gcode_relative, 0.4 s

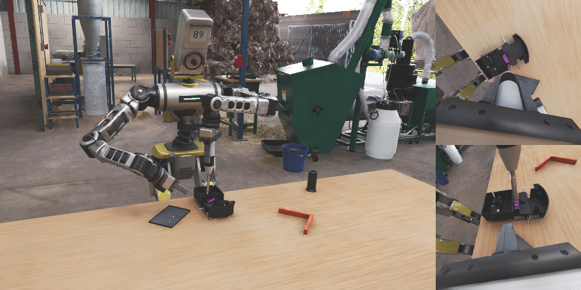R 425 -123 88, -13 79 -60, 99 16 1, 0. L 441 -30 214, 0 -2 -100, 76 -65 2, 36. Base. Camera 1658 -474 643, -89 35 -28, 36 93 3

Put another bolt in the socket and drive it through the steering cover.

T1 G91 G1 X-6.5 Y29.0 Z0.4 A3.1 B1.7 C9.2 S0.1
T2 G91 G1 X0.8 Y1.3 Z-0.4 A1.0 B-0.1 C0.0 S26.5
